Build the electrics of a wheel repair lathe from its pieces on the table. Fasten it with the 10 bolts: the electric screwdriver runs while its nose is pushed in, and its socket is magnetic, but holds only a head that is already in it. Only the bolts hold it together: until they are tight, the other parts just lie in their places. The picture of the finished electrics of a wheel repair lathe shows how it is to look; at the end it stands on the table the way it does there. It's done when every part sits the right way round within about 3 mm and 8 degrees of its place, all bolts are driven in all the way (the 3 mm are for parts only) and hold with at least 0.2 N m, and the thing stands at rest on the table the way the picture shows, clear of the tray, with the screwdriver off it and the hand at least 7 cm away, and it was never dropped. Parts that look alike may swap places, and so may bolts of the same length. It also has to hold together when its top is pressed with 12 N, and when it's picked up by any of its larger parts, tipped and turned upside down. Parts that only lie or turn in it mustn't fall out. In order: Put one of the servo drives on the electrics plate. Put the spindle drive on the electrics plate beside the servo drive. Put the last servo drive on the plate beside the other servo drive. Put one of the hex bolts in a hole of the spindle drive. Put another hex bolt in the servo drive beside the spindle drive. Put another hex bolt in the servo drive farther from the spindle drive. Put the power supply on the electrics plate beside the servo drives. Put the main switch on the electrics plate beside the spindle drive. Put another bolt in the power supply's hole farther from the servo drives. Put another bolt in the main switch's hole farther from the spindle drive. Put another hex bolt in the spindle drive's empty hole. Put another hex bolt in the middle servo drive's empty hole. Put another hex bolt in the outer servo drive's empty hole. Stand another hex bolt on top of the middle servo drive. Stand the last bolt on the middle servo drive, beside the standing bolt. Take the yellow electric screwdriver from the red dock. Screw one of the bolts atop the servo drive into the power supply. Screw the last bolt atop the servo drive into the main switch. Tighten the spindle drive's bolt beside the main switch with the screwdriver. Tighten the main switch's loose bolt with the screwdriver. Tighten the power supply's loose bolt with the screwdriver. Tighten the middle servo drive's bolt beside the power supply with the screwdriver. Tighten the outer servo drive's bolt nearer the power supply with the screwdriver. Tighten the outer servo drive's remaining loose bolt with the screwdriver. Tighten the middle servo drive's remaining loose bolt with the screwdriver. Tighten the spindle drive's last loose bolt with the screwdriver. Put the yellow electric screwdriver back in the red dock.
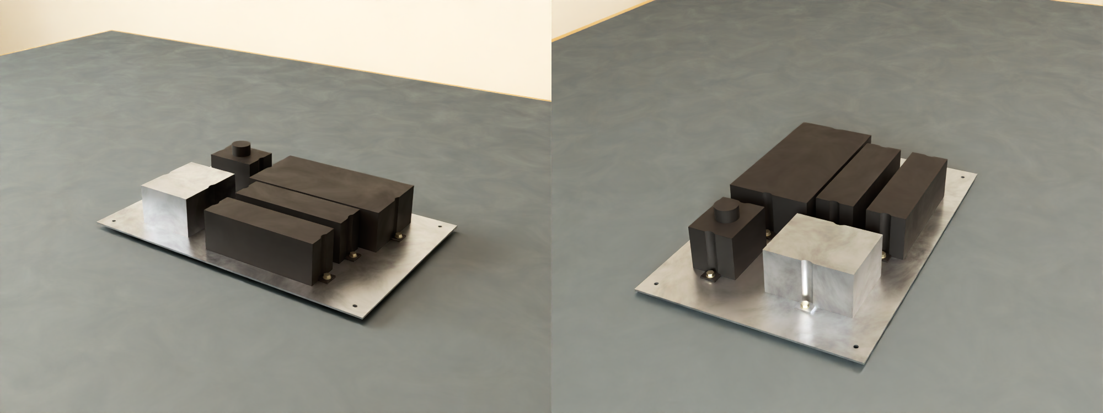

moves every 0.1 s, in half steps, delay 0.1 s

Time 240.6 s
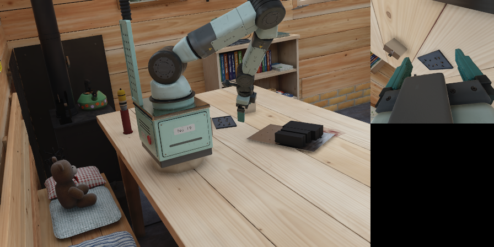C519 R546636662496583556460550423094e559524578

R457502562484448526500
R462504554471450514500e445456681
R468502552462454496500e422460675
R477504547458464478500e403466660
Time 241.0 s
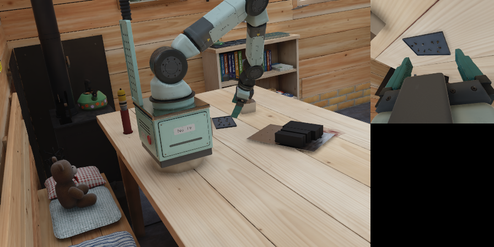C519 R537637675465587536486533407094e552516610

R480504550461476466500e385470646
R481504552465486457500e376476628
R484502548476494456500
R487502538487498464500
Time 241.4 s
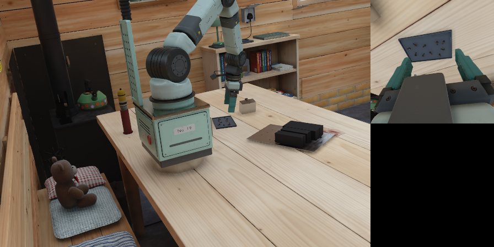C519 R532637686486599505507506400094e529510641

R492502524493500477500
R498500510496500488500
R499500503
hold
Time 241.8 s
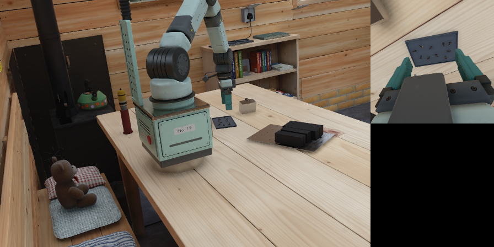C519 R531637691500600500508500400094e513509653

hold
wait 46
R499502498498504505500
R498504496493512513500
R496508493489520523460
